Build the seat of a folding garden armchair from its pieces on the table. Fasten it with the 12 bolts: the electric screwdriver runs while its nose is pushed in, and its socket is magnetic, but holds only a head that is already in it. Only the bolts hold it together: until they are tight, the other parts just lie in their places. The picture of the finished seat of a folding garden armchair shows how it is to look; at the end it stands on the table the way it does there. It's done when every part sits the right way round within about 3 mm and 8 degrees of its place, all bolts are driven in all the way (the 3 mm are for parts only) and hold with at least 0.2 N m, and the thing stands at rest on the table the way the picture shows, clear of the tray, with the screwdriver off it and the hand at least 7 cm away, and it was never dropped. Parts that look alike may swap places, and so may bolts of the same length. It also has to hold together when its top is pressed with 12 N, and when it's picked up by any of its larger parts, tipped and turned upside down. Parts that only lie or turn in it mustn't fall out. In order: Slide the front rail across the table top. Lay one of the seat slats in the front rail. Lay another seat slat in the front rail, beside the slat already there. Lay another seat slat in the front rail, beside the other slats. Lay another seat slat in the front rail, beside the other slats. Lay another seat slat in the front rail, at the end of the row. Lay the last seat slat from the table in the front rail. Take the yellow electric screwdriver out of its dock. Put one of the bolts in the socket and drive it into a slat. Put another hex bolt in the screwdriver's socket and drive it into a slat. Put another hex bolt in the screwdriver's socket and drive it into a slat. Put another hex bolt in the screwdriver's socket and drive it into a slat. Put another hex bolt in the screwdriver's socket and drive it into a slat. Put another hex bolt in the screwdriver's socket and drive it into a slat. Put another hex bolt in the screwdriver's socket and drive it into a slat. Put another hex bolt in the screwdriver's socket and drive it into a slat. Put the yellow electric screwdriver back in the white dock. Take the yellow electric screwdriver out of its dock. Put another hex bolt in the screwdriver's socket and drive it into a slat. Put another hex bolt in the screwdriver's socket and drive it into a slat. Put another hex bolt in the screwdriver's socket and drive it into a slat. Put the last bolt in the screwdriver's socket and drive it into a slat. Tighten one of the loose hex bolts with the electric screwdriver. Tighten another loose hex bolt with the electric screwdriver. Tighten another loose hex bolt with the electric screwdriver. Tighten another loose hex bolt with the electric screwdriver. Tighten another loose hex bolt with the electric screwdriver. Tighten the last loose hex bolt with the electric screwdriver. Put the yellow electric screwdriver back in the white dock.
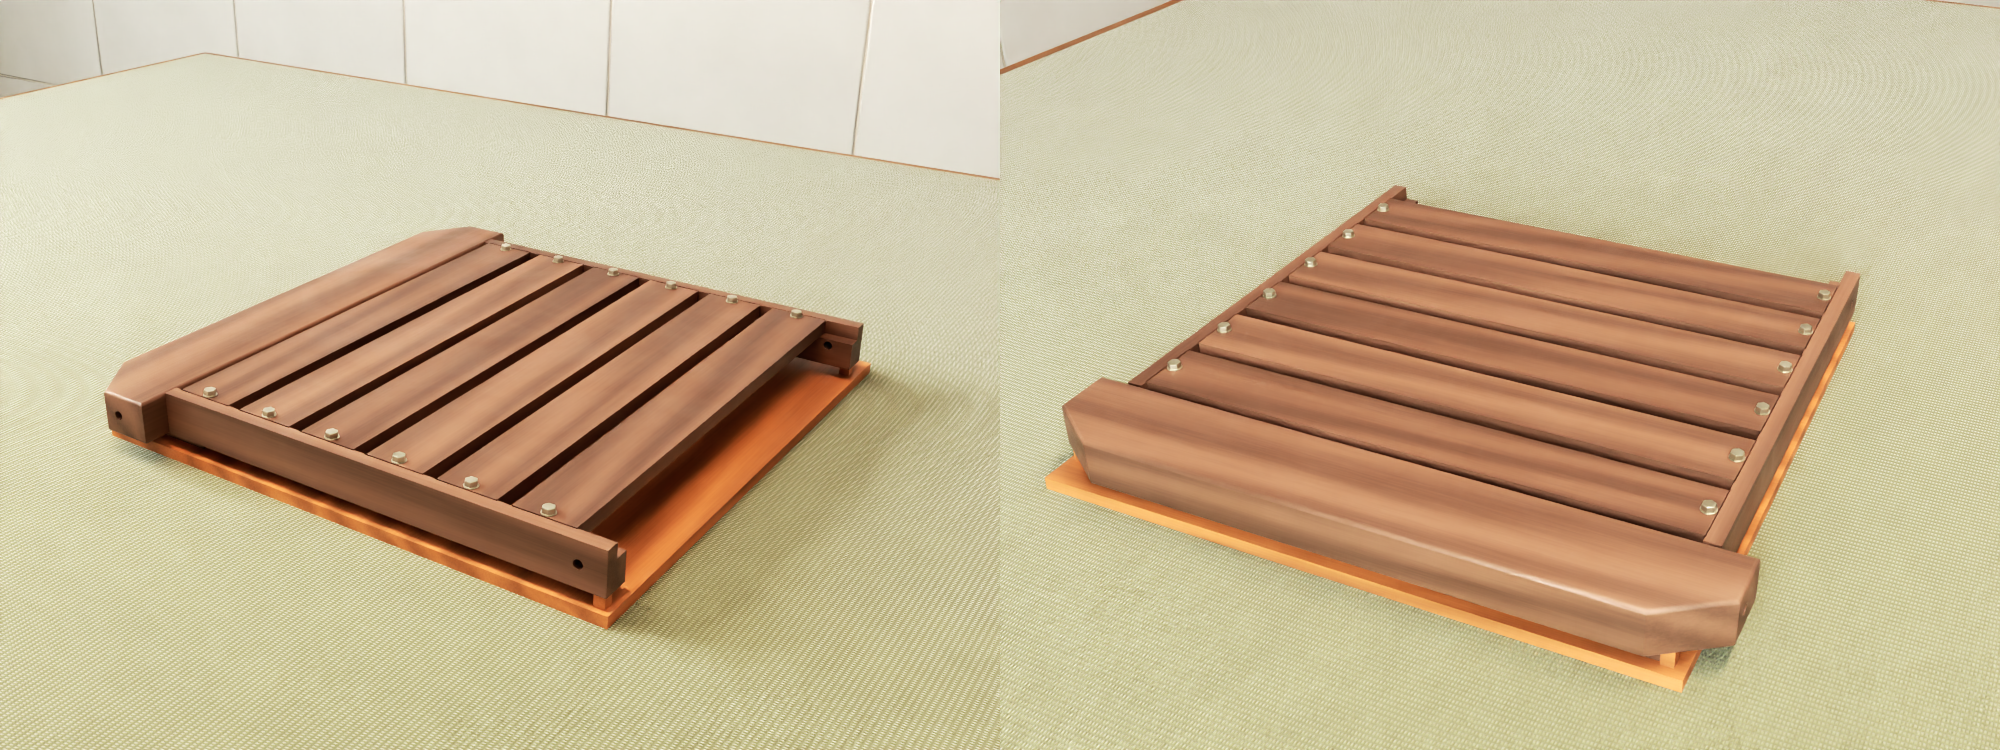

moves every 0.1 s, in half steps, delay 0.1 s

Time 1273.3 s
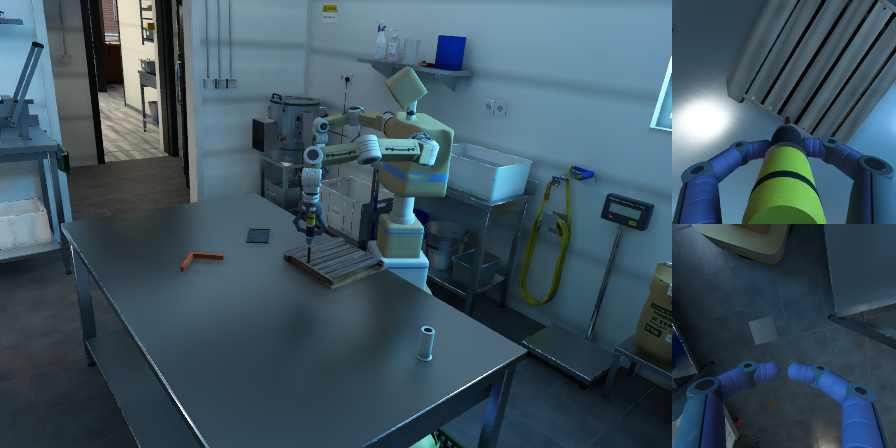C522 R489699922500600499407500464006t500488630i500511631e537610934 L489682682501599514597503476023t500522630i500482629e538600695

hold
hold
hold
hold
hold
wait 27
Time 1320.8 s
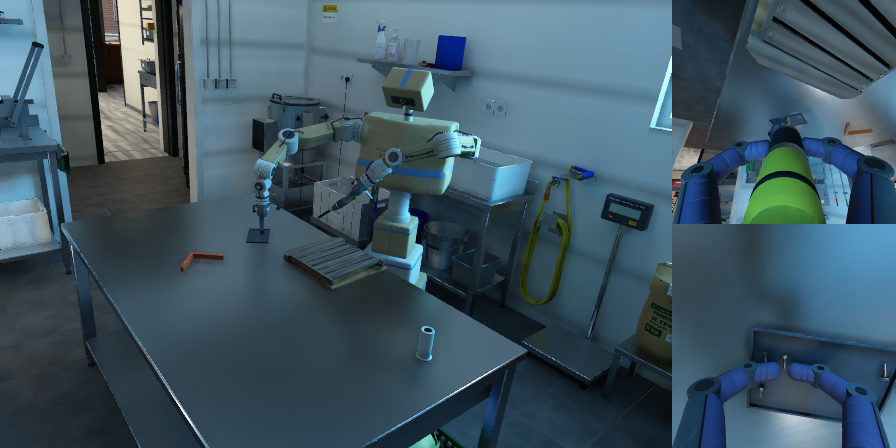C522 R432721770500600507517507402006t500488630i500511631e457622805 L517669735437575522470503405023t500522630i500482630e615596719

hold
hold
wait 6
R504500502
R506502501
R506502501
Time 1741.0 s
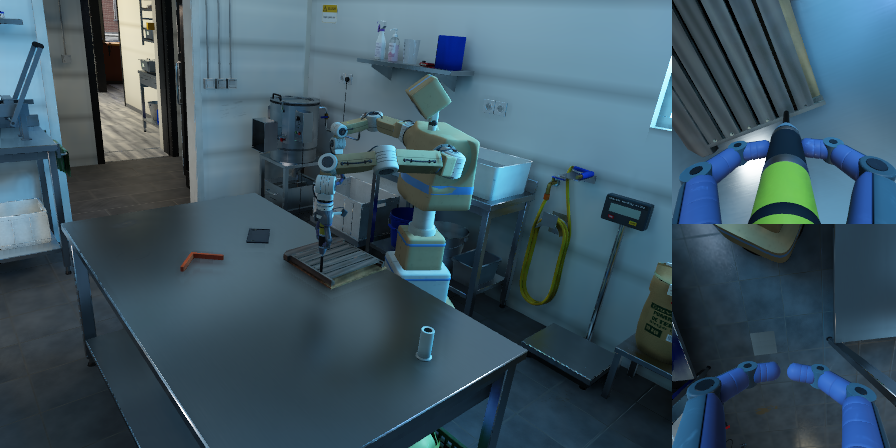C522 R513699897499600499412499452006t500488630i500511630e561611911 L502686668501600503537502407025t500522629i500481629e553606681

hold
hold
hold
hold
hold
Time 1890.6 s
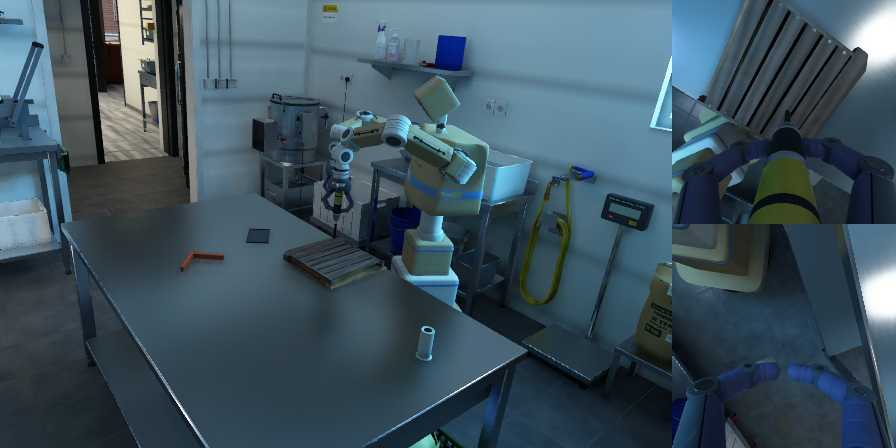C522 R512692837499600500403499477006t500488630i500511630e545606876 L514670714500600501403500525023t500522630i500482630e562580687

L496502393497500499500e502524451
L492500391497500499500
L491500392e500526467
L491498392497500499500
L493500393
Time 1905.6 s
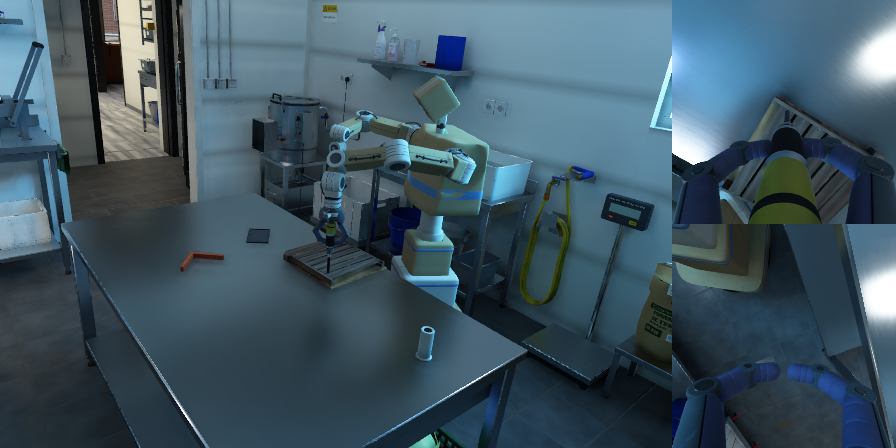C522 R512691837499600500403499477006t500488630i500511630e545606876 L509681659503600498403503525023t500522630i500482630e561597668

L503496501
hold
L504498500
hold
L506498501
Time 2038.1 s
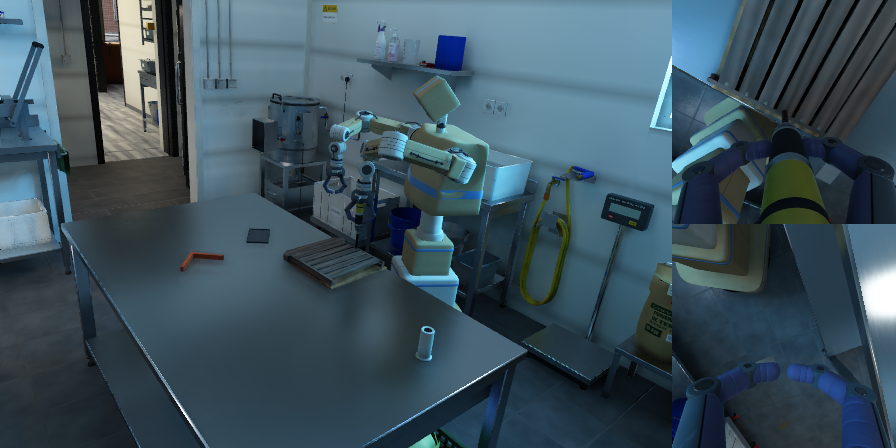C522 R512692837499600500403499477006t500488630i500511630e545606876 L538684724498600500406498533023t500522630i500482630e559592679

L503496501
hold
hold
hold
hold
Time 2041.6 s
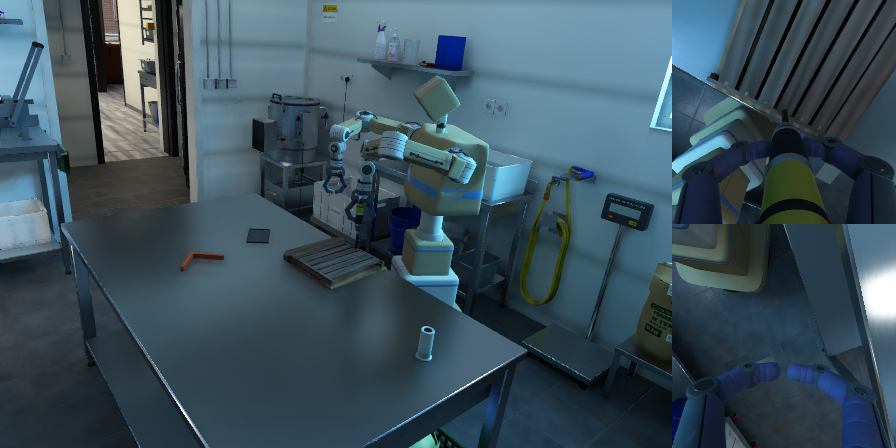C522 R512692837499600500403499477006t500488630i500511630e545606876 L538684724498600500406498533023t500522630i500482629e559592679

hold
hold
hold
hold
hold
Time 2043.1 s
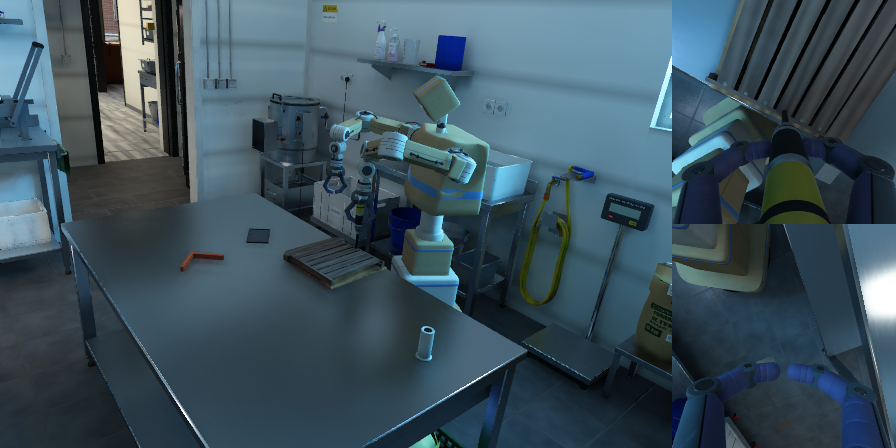C522 R512691837499600500403499477006t500488630i500511630e545606876 L538685724498600500406498533023t500522630i500482629e559592679

L503516498i500528479
L503516498t500480489i500528483
hold
L505516497i500528484
hold
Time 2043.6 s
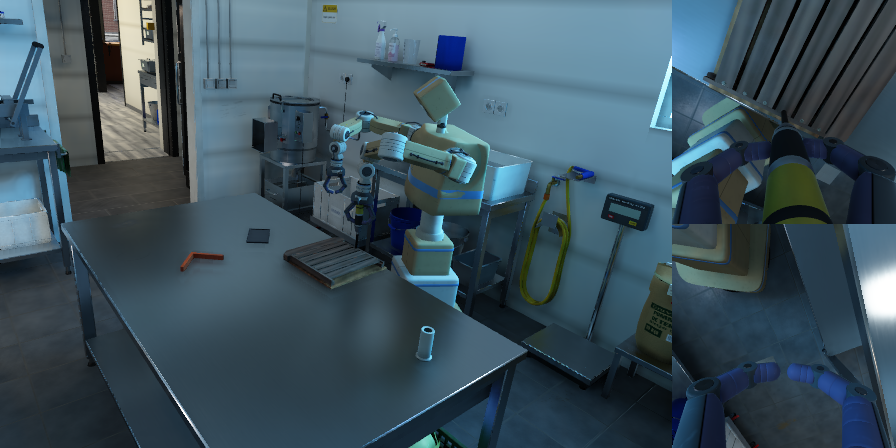C522 R512692837499600500403499477006t500488630i500511630e545606875 L538686724498600500406498533023t500522629i500482627e558593679

hold
hold
hold
hold
L505516497500500500500
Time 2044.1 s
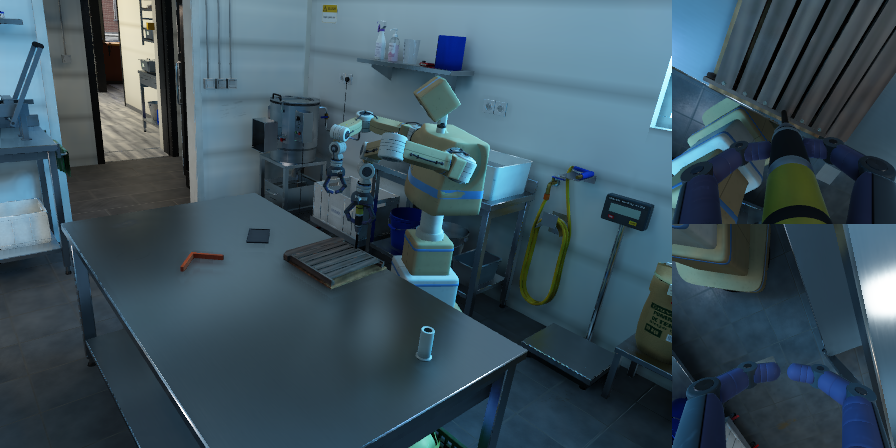C522 R512692837499600500403499477006t500488630i500511630e545606875 L538686724498600500406498533023t500522629i500482627e558593679

hold
hold
hold
hold
L503516498
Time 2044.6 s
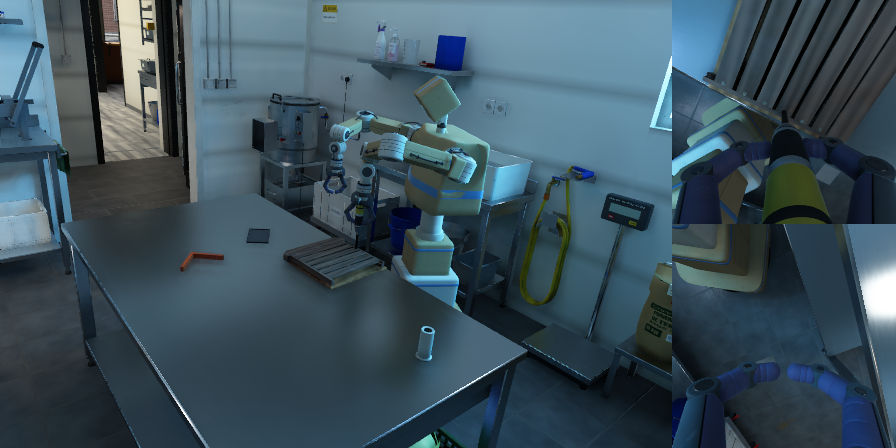C522 R512692837499600500403499477006t500488630i500511630e545606875 L538686724497600500406498533023t500522629i500482627e558593679

hold
hold
hold
hold
L505516497
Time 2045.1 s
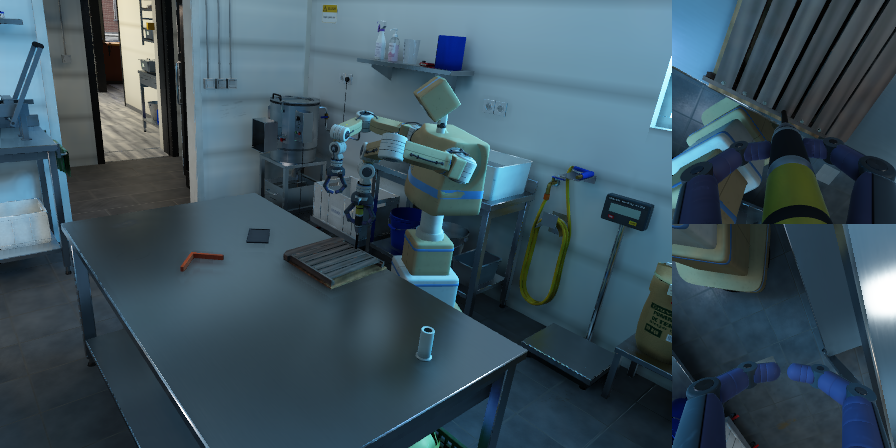C522 R512691837499600500403499477006t500488630i500511630e545606875 L538686724498600500405498532024t500523629i500482627e558593679

hold
hold
hold
hold
hold
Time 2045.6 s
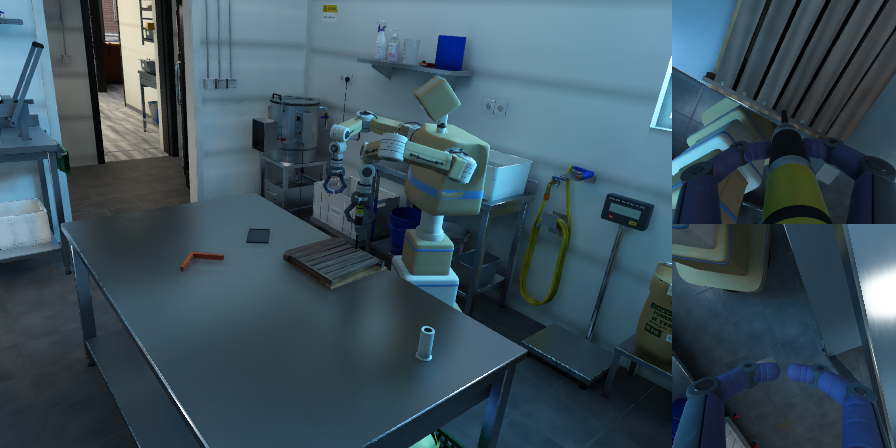C522 R512692837499600500403499477006t500488630i500511630e545606875 L538686724497600500405498533024t500523629i500482627e558593679

hold
Le488580484
hold
Lt500480489
hold
hold
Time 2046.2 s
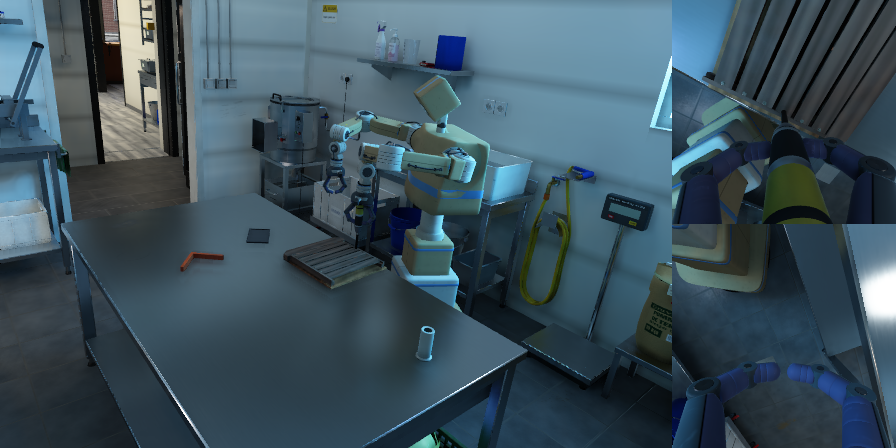C522 R512691837499600500403499477006t500488630i500511630e545606875 L538686724498600501406498533023t500522629i500482628e557602677

hold
hold
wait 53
L505514497500498500500
L505508497500494500500e501500502
L505500497500490500500
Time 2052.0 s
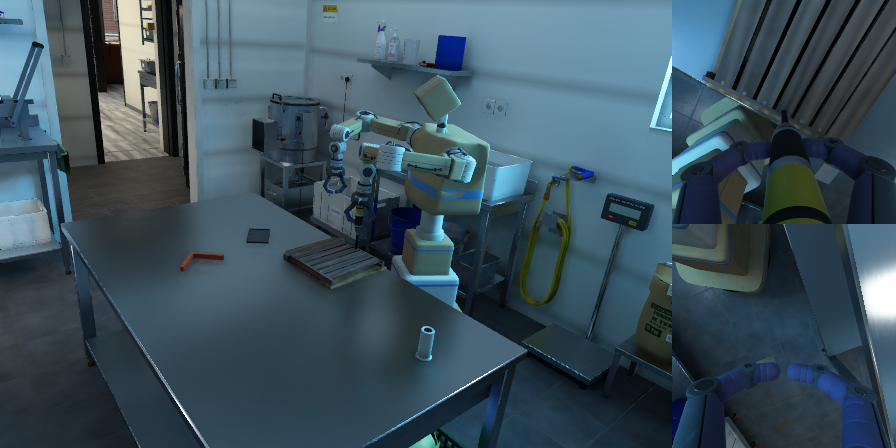C522 R512691837499600500403499477006t500488630i500511630e545606875 L538686724497600501405497532023t500523629i500482628e557602677

L503494498502490499500i500528483e501486502
L503490498
L503494498500500500500i500528482e502482503
L504496500i500529481
L504494500500496500500e503486505
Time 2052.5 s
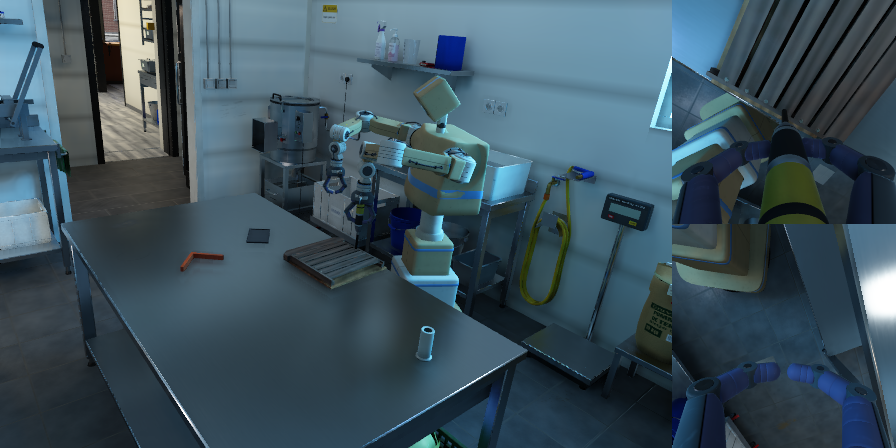C522 R512692837499600500403499477006t500488630i500511630e545606876 L538685724498600501404498527023t500522630i500482629e558598677

L503492498501494502500
L503492498501502502500e502482503
L503488501500506500500i500529479
L502486503500502500500e503480508
L504490502
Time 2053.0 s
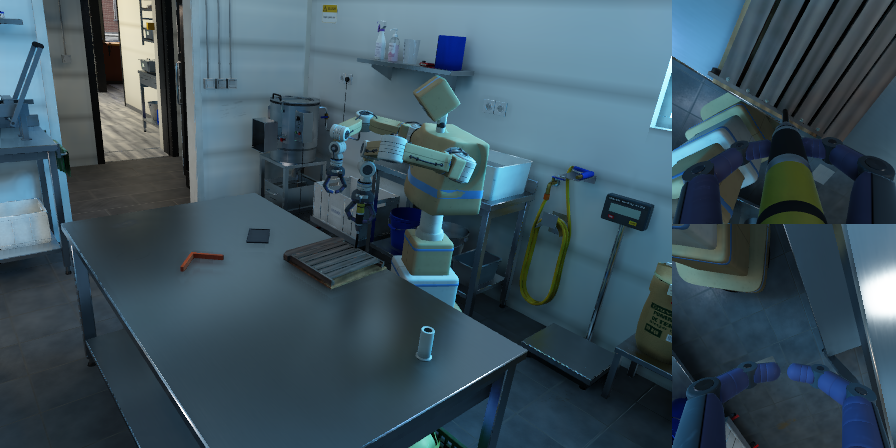C522 R512691837499600500403499477006t500488630i500511630e545606876 L538684724498600501404498527023t500522630i500482630e558594678

L505490504501498502500
L505490504
hold
hold
hold
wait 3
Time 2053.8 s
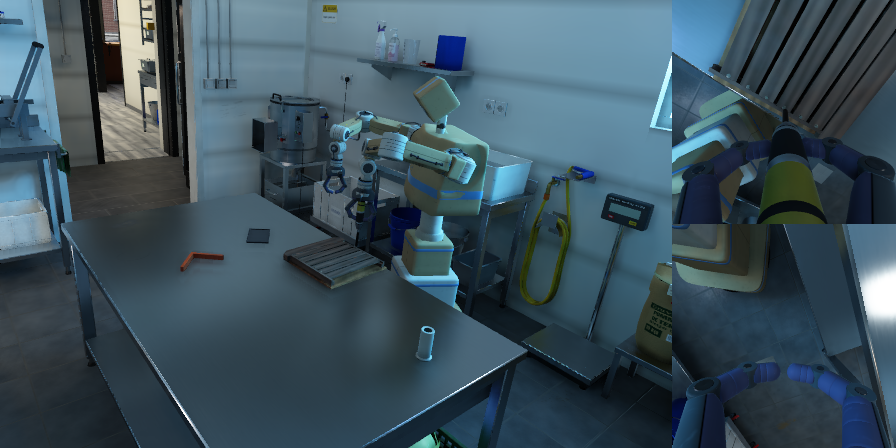C522 R512691837499600500403499477006t500488630i500511630e545606876 L538682725497600501404497526023t500522630i500482630e559592678

hold
hold
hold
hold
hold
Li500529478
hold
hold
hold
hold
hold
hold
hold
hold
hold
hold
hold
hold
hold
hold
hold
Lt500481489
hold
hold
hold
hold
Li500529477
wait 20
Li500529476
hold
hold
hold
hold
hold
Lt500481490
hold
hold
hold
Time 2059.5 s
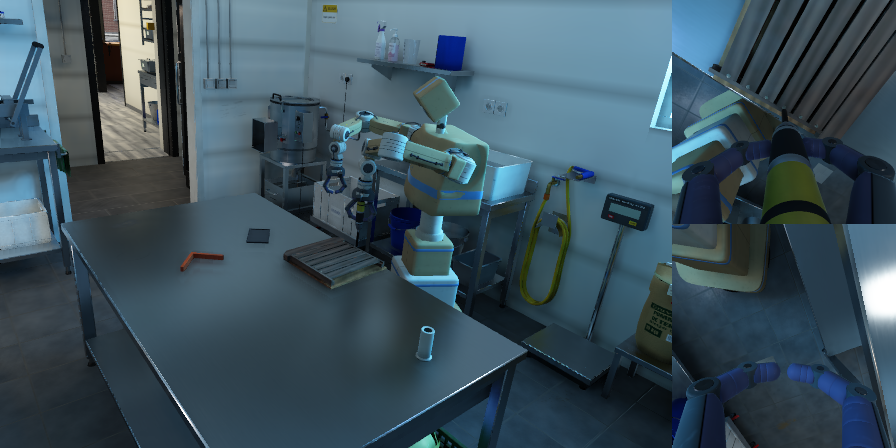C522 R512692837499600500403499477006t500488630i500511630e545606876 L539682725497600501404497526023t500522630i500483629e559592678

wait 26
Li500529476
hold
hold
hold
hold
hold
hold
hold
hold
hold
hold
hold
hold
hold
hold
hold
hold
hold
Li500529475
hold
hold
hold
hold
L498494501
L487488513
L476484522499498498500
L476486522
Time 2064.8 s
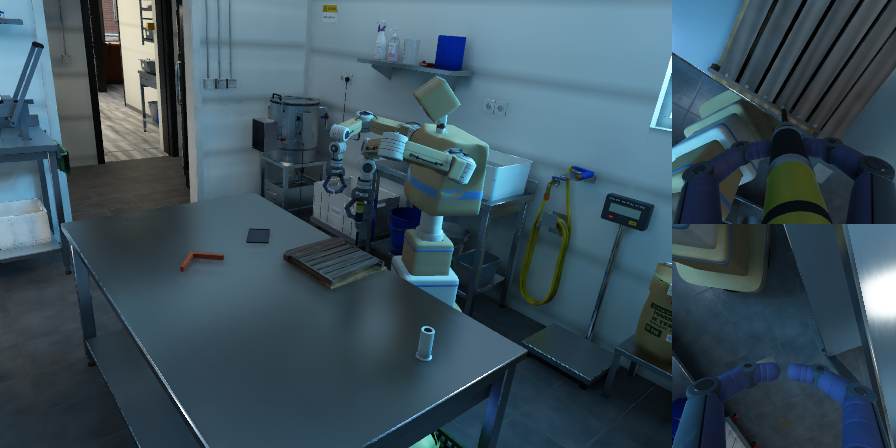C522 R512691837499600500403499477006t500488630i500511630e545606876 L537682726497600501404497526023t500522630i500483629e559592680

L482488516
L488490508
L495492503
L498492501
L498492501
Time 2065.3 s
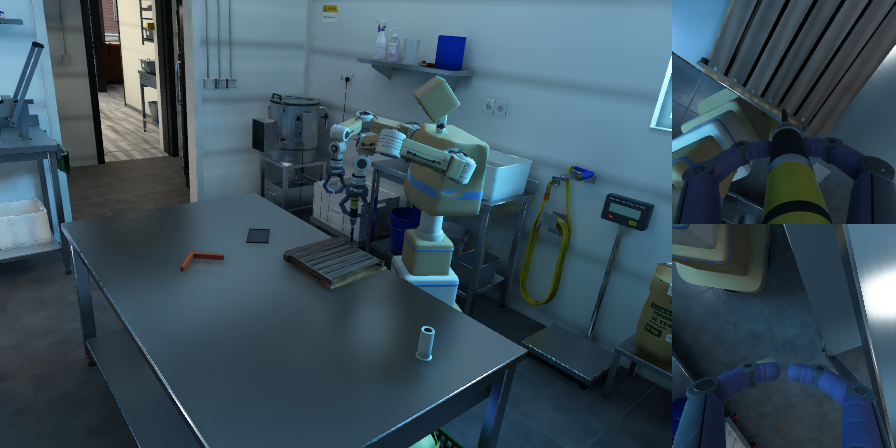C522 R512692837499600500403499477006t500488630i500511630e545606876 L532680730499600500403498525023t500523630i500483629e558591685

L497494502
L499494503
hold
hold
L502496499
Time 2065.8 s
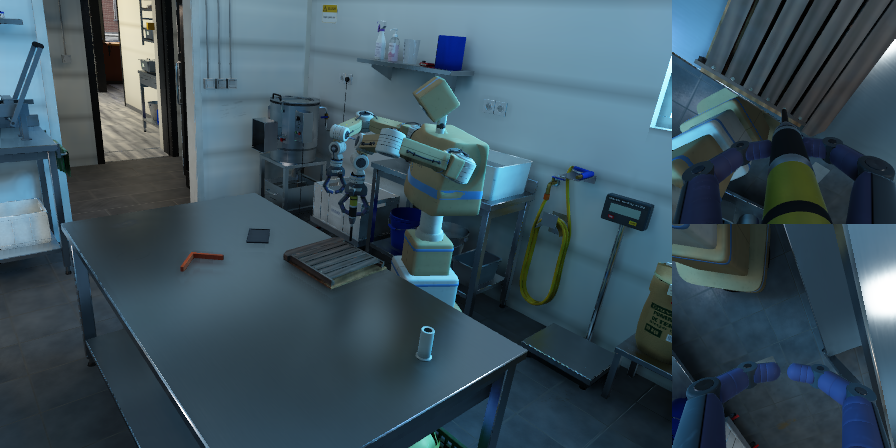C522 R512692837499600500403499477006t500488630i500511630e545606876 L531679731498600501403498525023t500523630i500483629e557591686

hold
hold
L503496498
hold
hold
hold
hold
hold
hold
hold
hold
hold
hold
hold
hold
hold
hold
hold
hold
Lt500481490
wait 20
L503498498
L502504499
L502508499
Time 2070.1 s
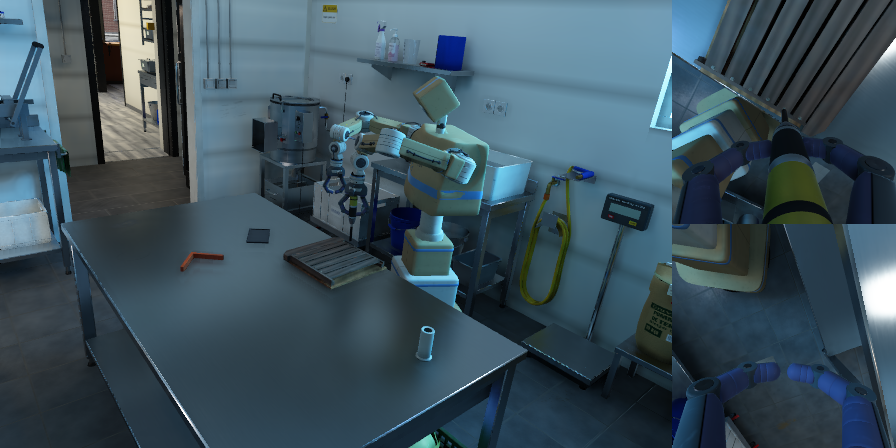C522 R512692837499600500403499477006t500488630i500511630e545606876 L531679731498600501403498525023t500523630i500483629e557591687

L502510499
L502508499
L503508501
L503506501
L503504498
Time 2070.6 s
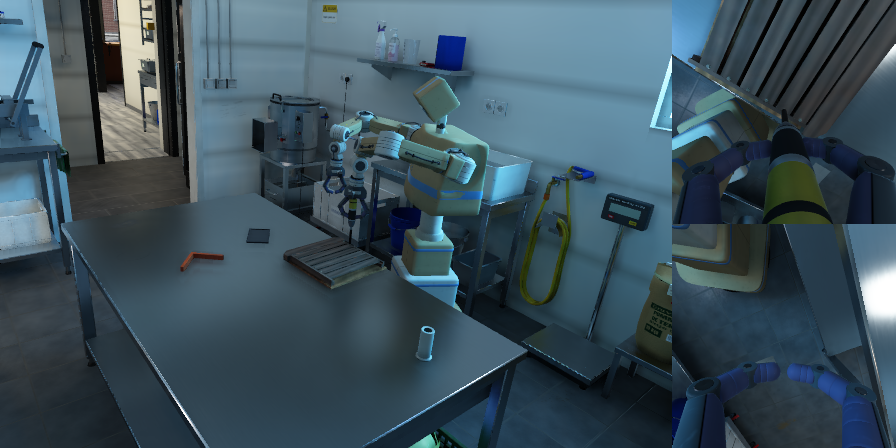C522 R512692837499600500403499477006t500488630i500511630e545606876 L531682731498600501403498525023t500523630i500483629e557593687

L503500498
L502498499
hold
L503496498
L504496495
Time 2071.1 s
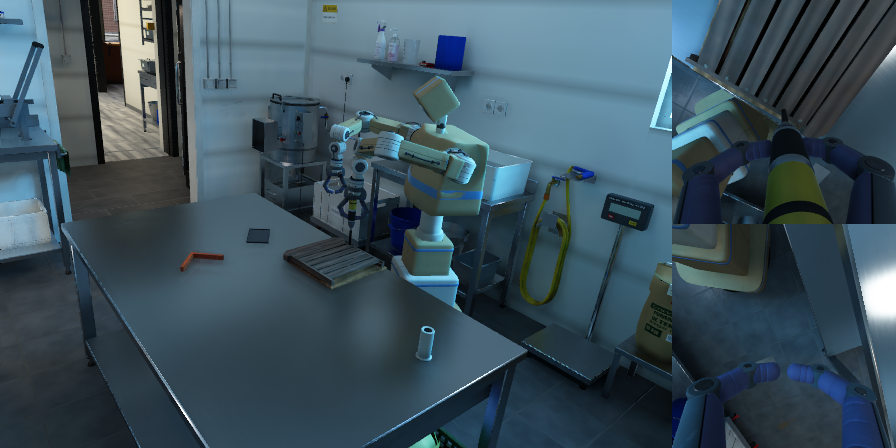C522 R512692837499600500403499477006t500488630i500511630e545606876 L531684732498600501403498525023t500523630i500483629e556594687

hold
L504496500
hold
L503496501
L500496500
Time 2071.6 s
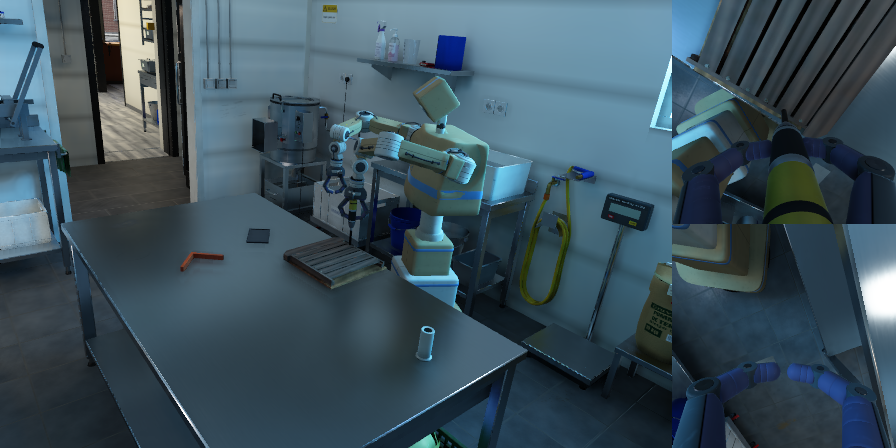C522 R512692837499600500403499477006t500488630i500511630e545606876 L531684732498600501403498525023t500523630i500483629e556594687

L501498497
L502496496
L504496495
L503494498
L504496500
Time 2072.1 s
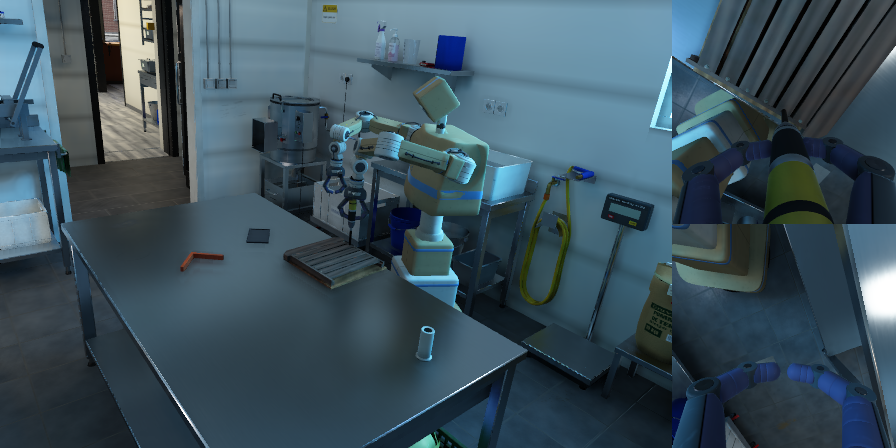C522 R512692837499600500403499477006t500488630i500511630e545606876 L531684731498600501403498525023t500523631i500483629e556594687

hold
hold
hold
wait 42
L502502499
L502506499
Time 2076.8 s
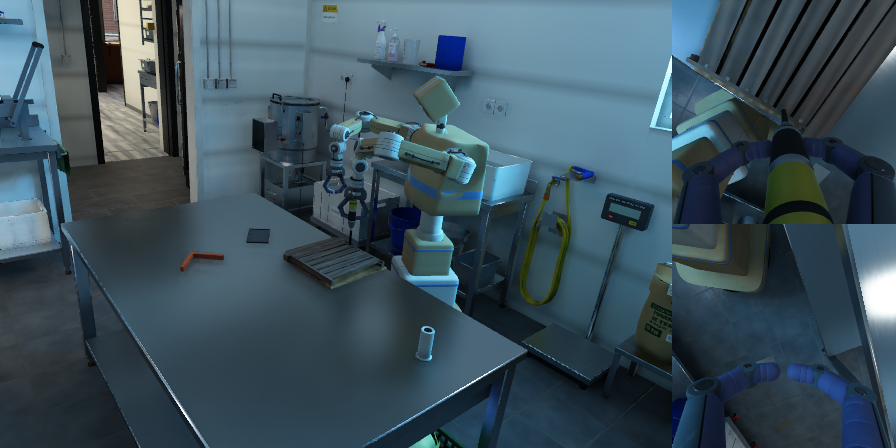C522 R512692837499600500403499477006t500488630i500511630e545606876 L531684731498600501403498525023t500523631i500483629e556594687

L503510498
L503512498
L503512498
L503510498i500528477
L503512498
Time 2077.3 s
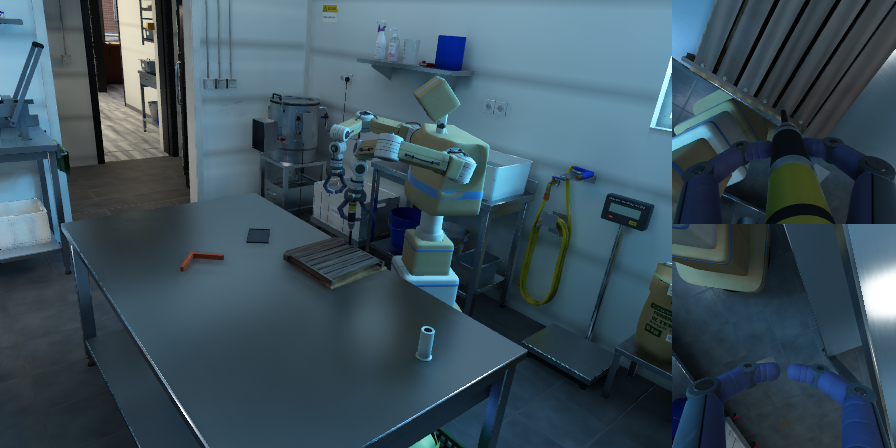C522 R512692837499600500403499477006t500488630i500511630e545606876 L531686732498600501403498525023t500523630i500483628e556595687

L503514498
Lt500481491
L505514497t500479488i500527484
hold
L505516497
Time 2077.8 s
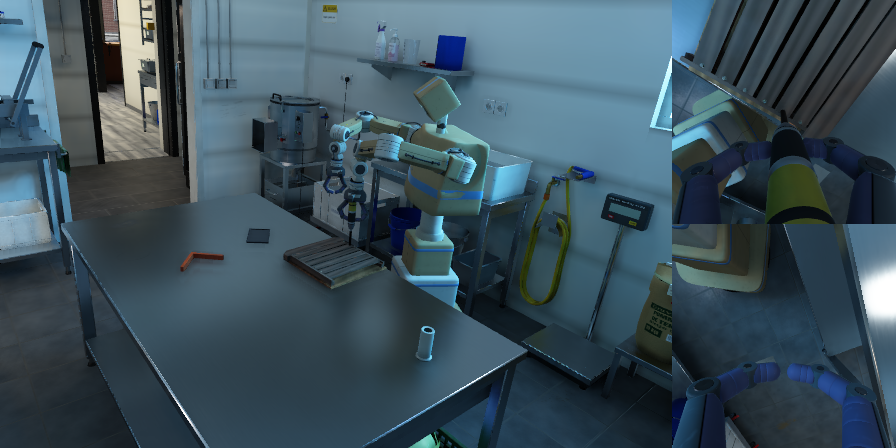C522 R512692837499600500403499477006t500488630i500511630e545606876 L531686732498600501403498525024t500523629i500482627e556596687

hold
hold
hold
L505516497
hold
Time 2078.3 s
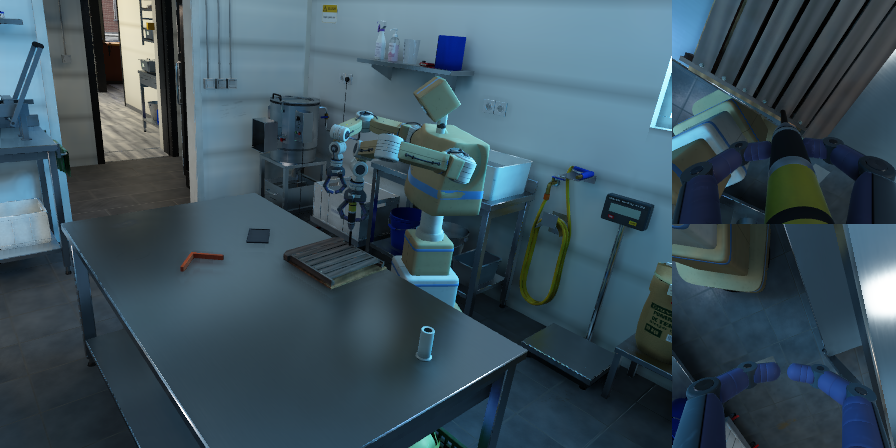C522 R512692837499600500403499477006t500488630i500511630e545606875 L531686732498600501403497525024t500523629i500482627e556596687

Lt500480489i500528484
hold
hold
L503518498
hold
L505516497
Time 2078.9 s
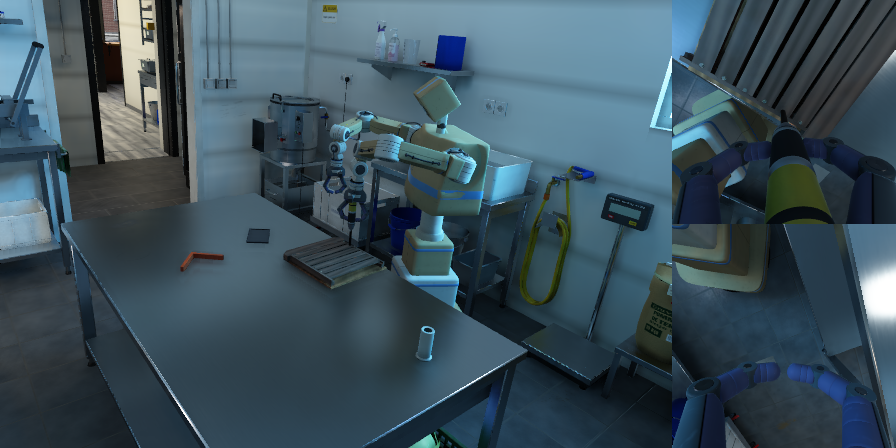C522 R512692837499600500403499477006t500488630i500511630e545606875 L531686732498600501403497525024t500523629i500482627e556596687

hold
hold
hold
hold
hold
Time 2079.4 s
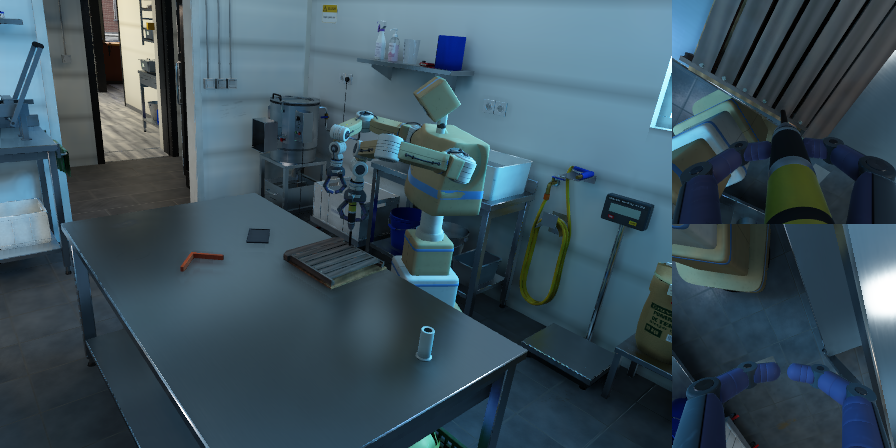C522 R512692837499600500403499477006t500488630i500511630e545606875 L531686732498600501403498525024t500523629i500482627e556596687

hold
hold
hold
Le489562490
hold
hold
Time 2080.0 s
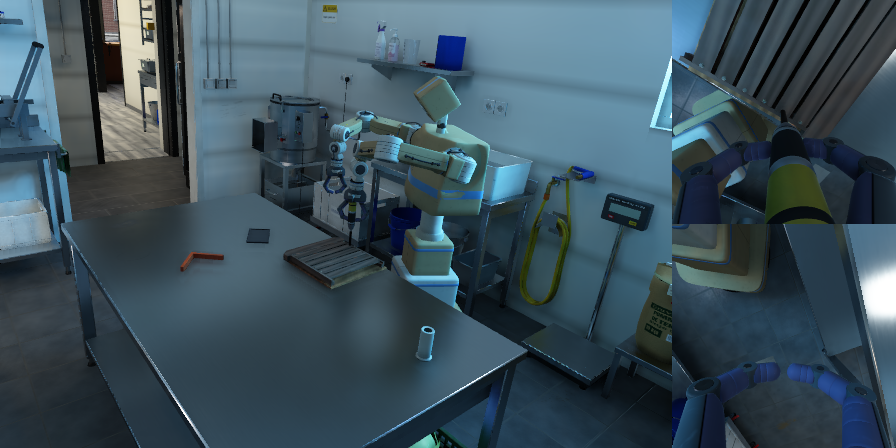C522 R512691837499600500403499477006t500488630i500511630e545606875 L531686732498600501403497525024t500523629i500482627e555600686

hold
hold
hold
hold
hold
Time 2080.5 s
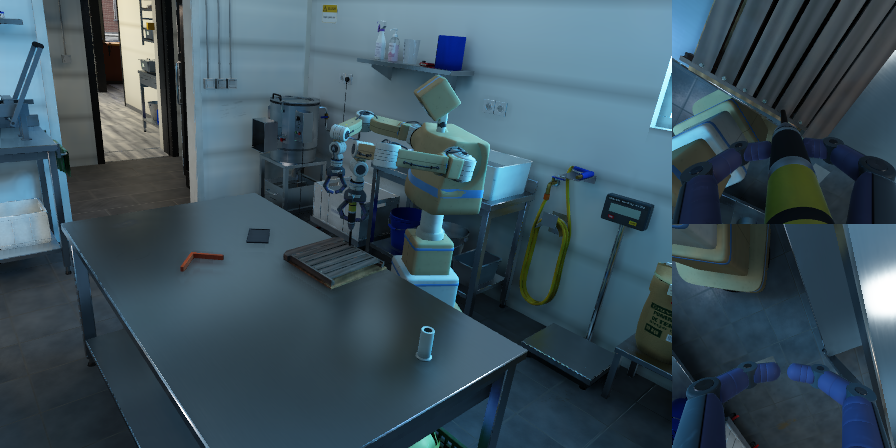C522 R512692837499600500403499477006t500488630i500511630e545605875 L531686732498600501403498525024t500523629i500482627e555602686

hold
hold
hold
hold
hold
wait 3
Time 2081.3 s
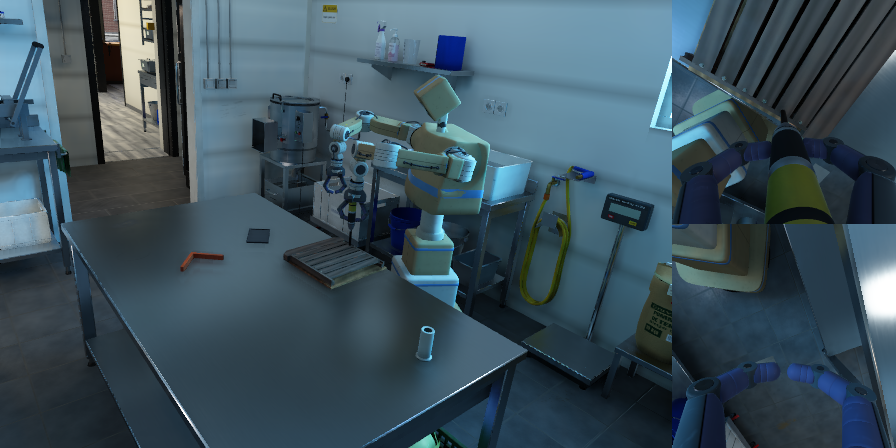C522 R512691837499600500403499477006t500488630i500511630e545605875 L531686732498600501403498525024t500523629i500482627e555602686

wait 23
L505514497500498500500
L505508497501494502500
L505502497501490502500e501496497
L505498497501490502500
L503494498t500480488i500528483e503484501
